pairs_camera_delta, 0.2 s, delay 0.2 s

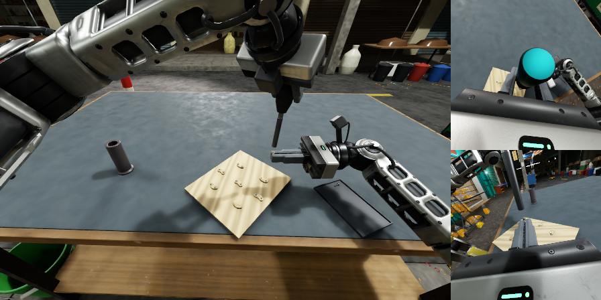R 126 16 425, -100 2 8, 5 -61 79, 2. L 120 -112 334, 44 22 87, 79 37 -49, 34. Base. Camera 381, 0 -80 -61

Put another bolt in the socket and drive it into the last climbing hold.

R: position x=+0 y=+0 z=+0 grip=+2 | L: position x=+1 y=+5 z=+4 grip=-34 | base forward=+0 left=+0 turn_left=+0.0
